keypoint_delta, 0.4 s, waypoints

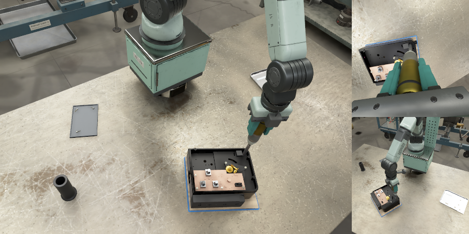R 286 608 429, 3 100 3, 100 -3 6, 34. Camera 829, 6 80 60, 100 -8 0

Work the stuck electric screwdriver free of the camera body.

R500499500511500501491500500
